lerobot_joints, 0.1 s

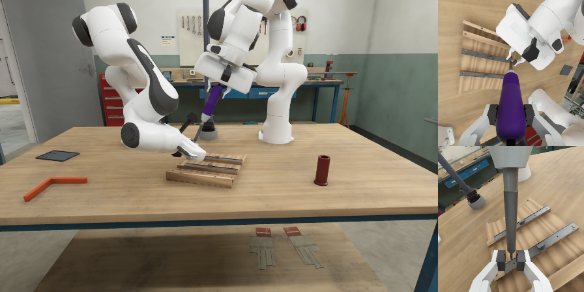R joints -9 40 30 112 35 81 56, 453 -59 883, -76 54 -35, 64 70 -32, 14. L joints -3 -14 38 139 42 45 7, 445 32 1067, 0 -41 -91, 0 -91 41, 33. Camera 1343 5 1186, -94 4 -33, 4 100 0
{"right_j1.pos": -8.7, "right_j2.pos": 40.0, "right_j3.pos": 30.1, "right_j4.pos": 112.0, "right_j5.pos": 35.3, "right_j6.pos": 80.5, "right_j7.pos": 56.2, "right_grip.pos": 18, "left_j1.pos": -3.2, "left_j2.pos": -14.1, "left_j3.pos": 38.4, "left_j4.pos": 138.5, "left_j5.pos": 41.8, "left_j6.pos": 45.1, "left_j7.pos": 7.1, "left_grip.pos": 41}

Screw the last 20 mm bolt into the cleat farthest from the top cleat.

{"right_j1.pos": -8.7, "right_j2.pos": 40.0, "right_j3.pos": 30.1, "right_j4.pos": 111.9, "right_j5.pos": 35.3, "right_j6.pos": 80.5, "right_j7.pos": 56.2, "right_grip.pos": 20, "left_j1.pos": -3.1, "left_j2.pos": -14.2, "left_j3.pos": 38.3, "left_j4.pos": 138.6, "left_j5.pos": 42.1, "left_j6.pos": 45.1, "left_j7.pos": 7.0, "left_grip.pos": 0}
